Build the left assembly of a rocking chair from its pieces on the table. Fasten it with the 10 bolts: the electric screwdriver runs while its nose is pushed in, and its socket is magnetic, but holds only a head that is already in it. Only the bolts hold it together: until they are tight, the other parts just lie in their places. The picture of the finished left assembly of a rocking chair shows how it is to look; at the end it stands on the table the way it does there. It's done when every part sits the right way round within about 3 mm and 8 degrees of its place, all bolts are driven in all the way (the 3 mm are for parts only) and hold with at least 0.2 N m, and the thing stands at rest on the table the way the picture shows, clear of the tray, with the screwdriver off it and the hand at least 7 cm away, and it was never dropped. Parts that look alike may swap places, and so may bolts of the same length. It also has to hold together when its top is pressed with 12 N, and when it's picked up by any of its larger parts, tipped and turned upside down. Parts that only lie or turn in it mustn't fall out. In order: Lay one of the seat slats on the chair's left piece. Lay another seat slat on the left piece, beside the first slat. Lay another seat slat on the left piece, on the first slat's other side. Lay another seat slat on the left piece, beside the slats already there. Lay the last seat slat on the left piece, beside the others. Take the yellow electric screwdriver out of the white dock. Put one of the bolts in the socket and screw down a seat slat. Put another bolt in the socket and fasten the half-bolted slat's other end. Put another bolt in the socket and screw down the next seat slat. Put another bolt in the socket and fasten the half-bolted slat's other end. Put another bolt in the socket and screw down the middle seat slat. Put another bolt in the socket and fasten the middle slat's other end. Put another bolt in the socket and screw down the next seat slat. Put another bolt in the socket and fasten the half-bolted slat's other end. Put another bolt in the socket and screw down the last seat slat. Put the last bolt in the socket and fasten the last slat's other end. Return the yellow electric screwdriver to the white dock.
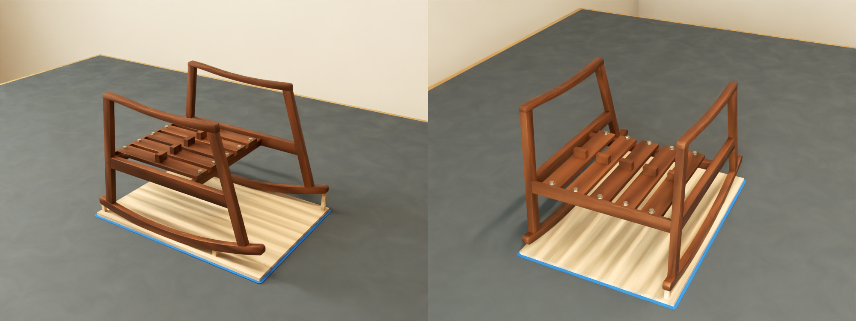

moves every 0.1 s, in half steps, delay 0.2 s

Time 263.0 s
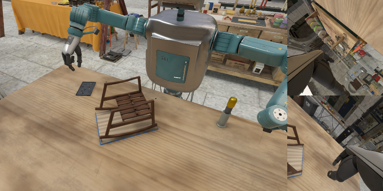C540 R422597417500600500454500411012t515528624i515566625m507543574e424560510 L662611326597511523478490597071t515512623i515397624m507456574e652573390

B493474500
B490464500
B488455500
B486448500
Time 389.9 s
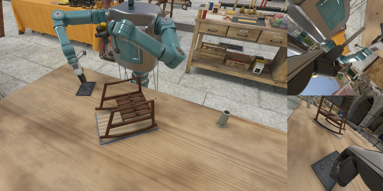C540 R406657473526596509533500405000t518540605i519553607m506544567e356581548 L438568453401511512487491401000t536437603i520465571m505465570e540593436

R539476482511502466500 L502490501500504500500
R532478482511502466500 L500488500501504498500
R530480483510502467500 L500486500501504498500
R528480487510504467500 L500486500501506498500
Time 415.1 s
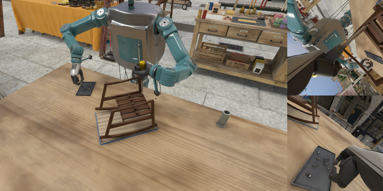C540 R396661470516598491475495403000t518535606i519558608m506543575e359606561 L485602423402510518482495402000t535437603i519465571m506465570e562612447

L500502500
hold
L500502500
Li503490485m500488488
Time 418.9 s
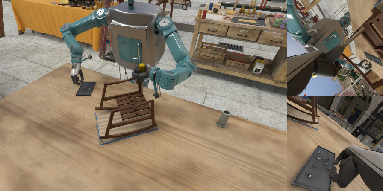C540 R396661470516598491475495403000t518535606i519558608m506543575e359606561 L485606423402510518482495402000t535437603i519464571m505465570e562613447

Li503490485
hold
hold
hold
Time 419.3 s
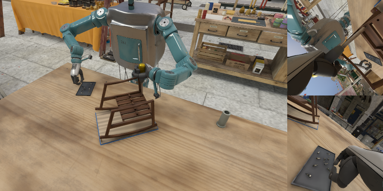C540 R396661470516598491475495403000t518535606i519558608m506543575e359606561 L485606423402511517482495402000t536437603i520465571m505465570e562613447

hold
L500506500e453552512
hold
R500504500 L501510498
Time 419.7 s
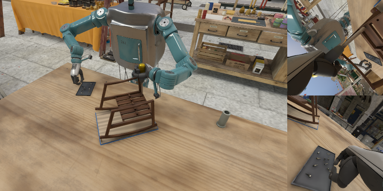C540 R396661470516598491475495403000t518535606i519558608m506543575e359606561 L485605423402510518481494402000t536437603i520465571m505465570e559616448

R501506498
R503510499
R502510501
R502510501500498500500 L500508500
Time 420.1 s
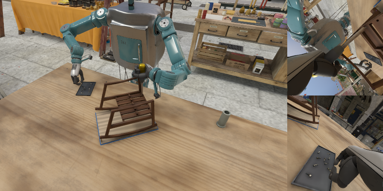C540 R397662470516598491475495403000t518535606i519558608m506543575e359607561 L485606423402510518482495402000t536437603i520465571m505465570e556619448

R500510500
R500510500
R499510502
R500510500e499498497
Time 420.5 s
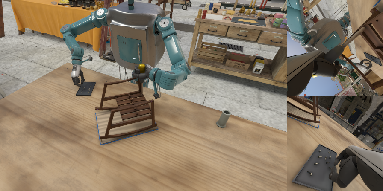C540 R397664470516598491476495403000t518535606i519558608m506543575e359607561 L485606423402510518482495402000t536437603i520465571m505465570e556619448

R499510497 L500508500
R499510497
R500512500
R500512500
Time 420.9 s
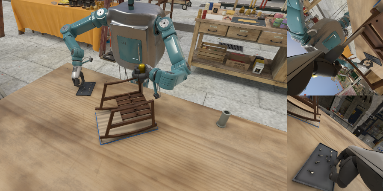C540 R397667470516598491476495403000t518535606i519558608m506543575e359608561 L485606423402511518482495402000t536437603i520465571m505465570e556619448

R501510498
R501508498 L503508499
R501506498
R500506500
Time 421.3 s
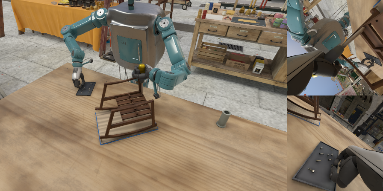C540 R397669470516598491476495403000t518535606i519558608m506543575e360609561 L485607423402511518482495402000t536437603i520465571m505465570e556619448

R500508500
R500500500 L500508500
Rt500499501
hold
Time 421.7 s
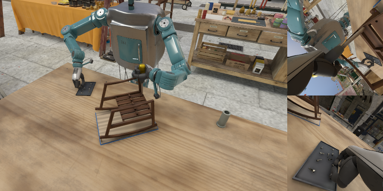C540 R397669470516598491476495403000t518536606i519558608m506543575e360609561 L485607423402510518482495402000t536437603i520465571m505465570e556619448

hold
hold
hold
Li502489485
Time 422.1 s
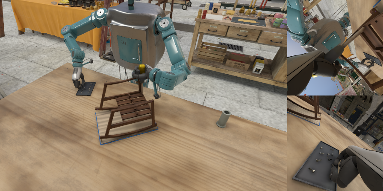C540 R397669470516598491476495403000t518535606i519558608m506543575e360609561 L485607423402510518482495402000t536437603i520465571m505465570e556619448

R500502500 Lm501488488
R500504500
Rt500502499i500498499m500500499 L500508500
R500504500t500504498i500496498m500500497
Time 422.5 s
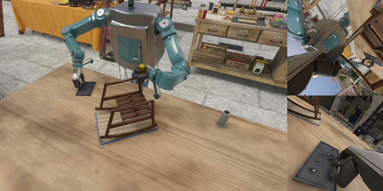C540 R397669470516598491476495403000t518536606i519558608m506543575e360609561 L485607423402510518482495402000t536437603i520465571m506465570e556619449

R500506500t500505498i500495498
Ri501496498m500500497
Rt500503499m500500497 L503508499
Rm500500497 Lm500488488
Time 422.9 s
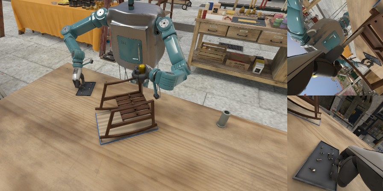C540 R397670470516598491476495403000t518540604i519554606m507543571e360609561 L485607423402510517482495402000t536437603i520465571m506465569e556620449

Ri500497500m500500497
Rt500502500m500500497
Ri500497499m500500497
R500500500t501504499i501497498m500500497 L500508500
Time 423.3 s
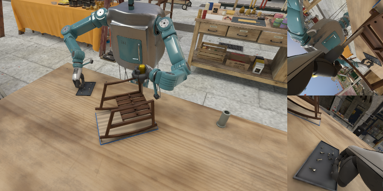C540 R397670470516598491476495403000t518540604i519554606m507543568e360609561 L485607423402510517482495402000t536437603i520465571m506465569e556619449

Ri501496498m500500497
Rm500501498
Rm500501498
Rm500501499
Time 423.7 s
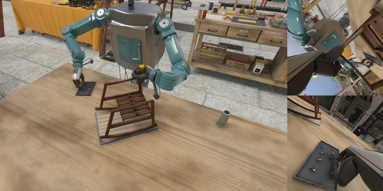C540 R397669470516598491476495403000t518541605i519554607m507544564e360609561 L485607423402511517482495402000t536437603i520465571m506465569e556619449

Rm500501499
hold
hold
R500500500t500503499
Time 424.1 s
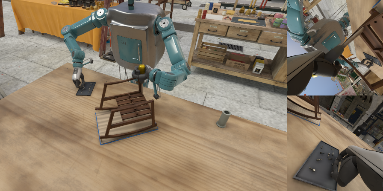C540 R397669470516598491476495403000t518541605i519554607m507545563e360609561 L485607423402511518482495402000t536437603i520465571m506465569e556619449

R500492500t500502499i500498499 L501502498
R501486498t500501500m500500501 L501496498
R499482497m500499502 L500492500
R500484500i500499500 L502490501
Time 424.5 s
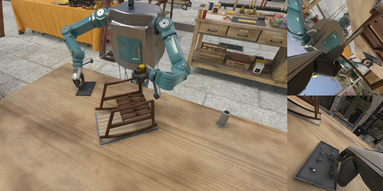C540 R397668470516598491476495403000t518540605i519554607m507545563e360608561 L485607423402511518482495402000t536437603i520465571m506465569e556619448

R500486500t500501500m500499503 L502482501
R500490500 L502478501
R500494500m500500503 L500484500
R500496500 L500490500
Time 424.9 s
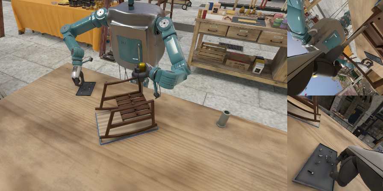C540 R397665470516598491476495403000t518540606i519554607m507544566e359607561 L485604423402510518482495402000t536437603i520465571m506465570e556619448

Rm500500502
Lm500488489
hold
Rm500500501
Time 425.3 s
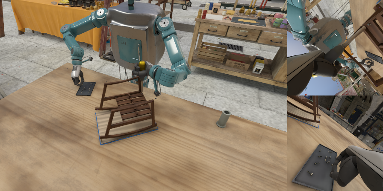C540 R397664470516598491476495403000t518540606i519554607m507544568e359607561 L485602423402510518482495402000t536437603i520465571m506465570e556618448

hold
Lm500488488
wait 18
Lm500489487
hold
hold
hold
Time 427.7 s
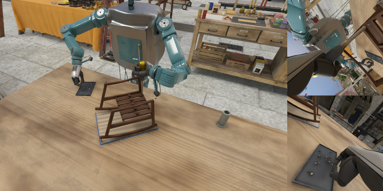C540 R397664470516598491476495403000t518540606i519554607m507544569e359607561 L485602423402510518482495402000t536437603i520465571m505465570e556618448

hold
hold
hold
hold
hold
Lm501488488
hold
hold
hold
Lm500488488
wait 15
Lm499488488
hold
hold
hold
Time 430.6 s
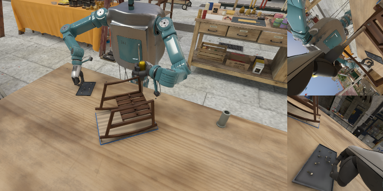C540 R397664470516598491476495403000t518540606i519554607m507544569e359607561 L485602423402510518482495402000t536437603i520465571m505465570e556618448

hold
Lm501488488
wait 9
Lm500488489
hold
hold
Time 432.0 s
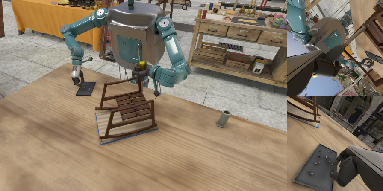C540 R397664470516598491476495403000t518540606i519554607m507544569e359607561 L485602423402510518482495402000t536437603i520465571m506465570e556618448

hold
Lm500488488
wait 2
R503496499i501498499 L500496500
R510482497499498497500t500502499i501497498m500500499 L500490500
R519468494497498490500m500500498 L502480501
R538460489496496482500m500500497 L502470501
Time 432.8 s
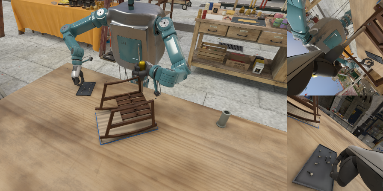C540 R398663469516598491476495403000t518540606i520553607m507544569e359607561 L485602423402510518482495402000t536437603i520465571m505465570e556618447

R554458482493496474500 L500460500
R556462482492494469500 L500452500501498498500
R548468486493494467500 L499444502500496500500
R540474489492494465500 L499440502500496500500e502474488
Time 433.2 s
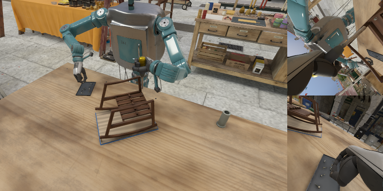C540 R408655466533593487478494403000t518540606i520553607m507544566e359606559 L486594423402510517482495402000t536437603i520465571m505465570e555615446

R536480490492494465500 L495440502500496500500
R532480488494494466500m500501499 L486444510500494500500
R531480490494494464500 L472452517500492500500
R529482492494494464500e500496496 L461464524500490500500
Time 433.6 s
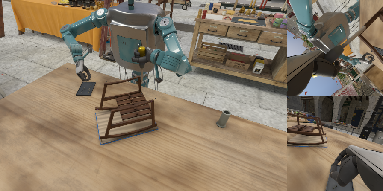C540 R417649464556582485481494402000t518540606i520553607m507544566e360607559 L484582423401510514486495401000t536437603i520465571m505465570e555610443

R526486493494494466500 L453474529500490500500
R525486490494494466500 L448484530500488500500e495508502
R524488492494494464500 L446492531500488500500m500489487
R523486489494494464500 L446496531500488500500
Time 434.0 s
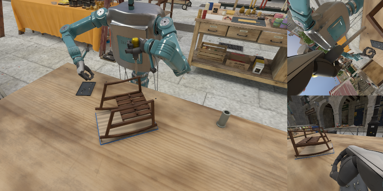C540 R424645462575564485485495401000t518540606i520553607m507545565e360607558 L474576429401509506493495400000t536437603i520465571m505465570e553611443

R525488490496494464500 L445496533500488500500
R528488489496494464500 L445496533500488500500
R529488490496494464500 L446498531502488501500e487508501
R529486490496494464500 L448500532502490501500
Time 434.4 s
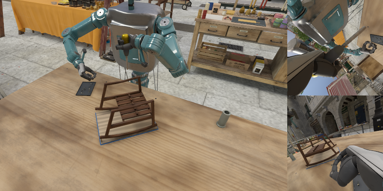C540 R429642460590542487488495401000t518540606i520553607m507545565e364615557 L463575435400509497502495400000t536437603i520465571m505466569e550614444

R531484490496494464500 L447502534500492500500
R532484488496494464500 L447502534500492500500
R533484487496494464500 L448502532500492500500
R536480488496494464500 L451502529m501488488
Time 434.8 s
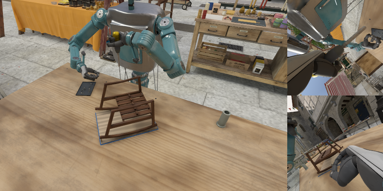C540 R436637457598517490491495401000t518540606i520553607m507545565e373628555 L451575442401509490509496401000t536437603i520465571m505466569e546615444

R543476488498496465500 L454502526501496498500e476496495
R551472485498496465500 L461504520
R556468482499494468500e549532471 L471506515
R558460481499494470500i500498499 L482512508
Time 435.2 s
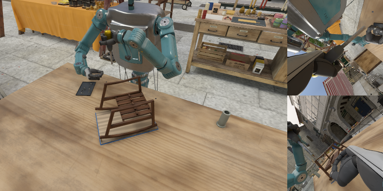C540 R445631455599491494494495400000t518540606i520553607m507545565e383638552 L441576447401509487512496401000t536437603i520465571m506466569e540615443

R551458483501496475500t501502499 L492514504
R534460489501498485500 L497512501
R516466497500500494500 L499508502m500488489
R504478501 L499506502
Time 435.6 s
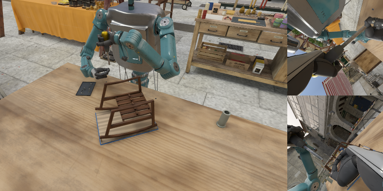C540 R455622451596474497496496400000t518540606i519553607m507545565e391642546 L439578448401509487512496401000t536437603i520465571m506466569e539617444

R502488501 L502504501
hold
hold
hold
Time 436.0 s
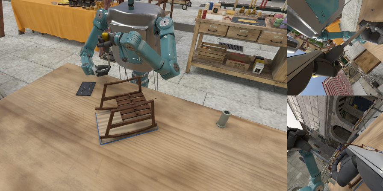C540 R456619451596473497496496400000t518540606i519553607m507545565e390641545 L439579448401509487512496401000t536437603i520465571m506465570e539618445

hold
hold
hold
Lm499488488
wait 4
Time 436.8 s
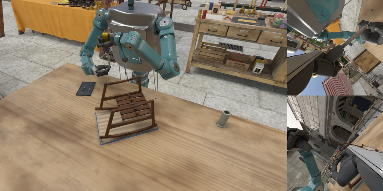C540 R456619451596473497496496400000t518540606i519553607m507545565e390641545 L439579448401509487512496401000t536437603i520465571m505465570e539618445

hold
Lm501488488
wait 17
Lm500488488
R500498500499500502500
R500496500500502506500
R502496501501504509500
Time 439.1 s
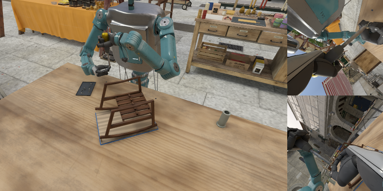C540 R456619451596473497496496400000t518540606i519553607m507545565e390641545 L439579448401509487512496401000t536437603i520465571m505465570e539618445

R502496501501504509500
R500496500501502509500
R500496500501502509500
R500496500502502507500
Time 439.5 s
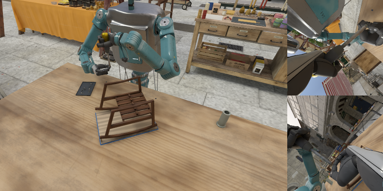C540 R456619451598480495494496400000t518540606i519553607m507545565e386638545 L439579448401509487512496401000t536437603i520465571m505465570e539618445

R500498500500498504500
R499498502499496502500
R497498501500496500500
R498498499500496500500e492492493
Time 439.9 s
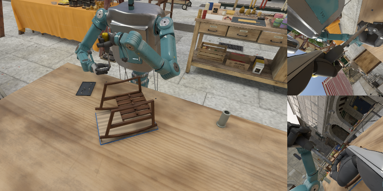C540 R456618451598483495494496400000t518540606i519553607m507545565e384636544 L439579448401509487512496401000t536437603i520465571m505465570e539618445

R499498497500494500500
R499498497500494500500
R501498498500496500500
R503498499500496500500t500503499
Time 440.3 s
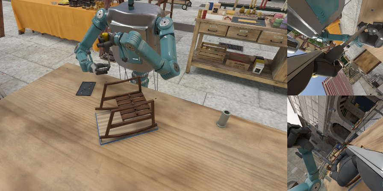C540 R456618451599483499498496400000t518540606i519553607m507545565e383635542 L439580448401509487512496401000t536437603i520465571m505465570e539618444

R502500501500494500500
R501500503 Li503489486
R499500502500496500500
R499500502500494500500
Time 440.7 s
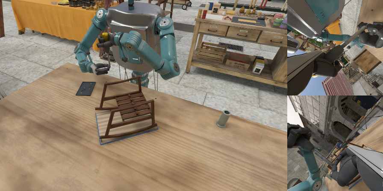C540 R456618451599483502501496400000t518541606i519553607m507545565e383635541 L439580448401509487512496401000t536437603i520464571m505465570e539618444

R497498501
R498498499500496500500
R501500498500494500500
R502500494
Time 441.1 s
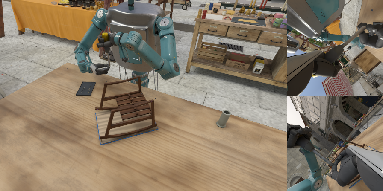C540 R455617452598483505505496400000t518541606i519553607m507545565e383634541 L439579448401509487512496401000t536437603i520464571m506465570e539618444

R501500496500496500500 Li502489485
R502498501500496500500
R500498500500494500500 L500500500500498500500
R500500500 L500500500
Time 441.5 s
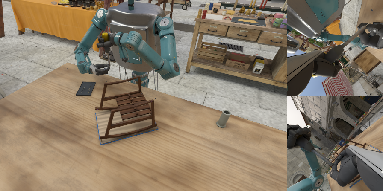C540 R456618451598483509508496400000t518541606i519553607m507545565e384634539 L439579448401509487512496401000t536437603i520464571m506465570e539618444

R500502500
R501506503
R502512501
R500514500
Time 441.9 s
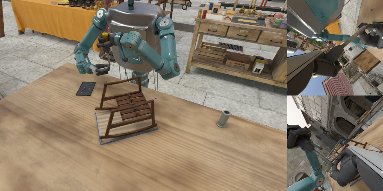C540 R456618451598483511510496401000t518541606i519553607m507545565e384634538 L439580448401509487513495401000t536437603i520464571m506465570e539618445

R500514500
R499510502 Li502490485
R500506500
R500504500
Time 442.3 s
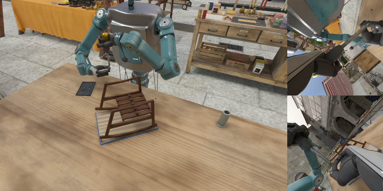C540 R456621451598483511510496401000t518542606i519552607m507545565e385635539 L439580448401508486513496401000t536437603i520464571m506465570e539618445

R500500500
Li501490485
hold
hold
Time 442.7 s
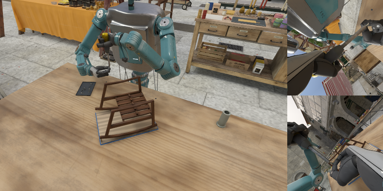C540 R456621451598483510510496401000t518542606i519552607m507545565e385635539 L439580448401508486513496401000t536437603i520464571m506465570e539618445

hold
hold
hold
hold
hold
hold
Li502490484
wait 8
Li503490485
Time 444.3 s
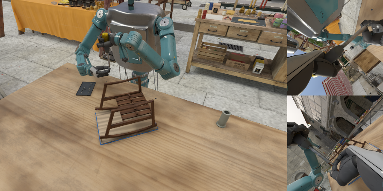C540 R456621451598483510510496401000t518542606i519552607m507545565e385635539 L439580448401508486513496401000t535437603i519465570m505465570e539618445

hold
hold
hold
hold
hold
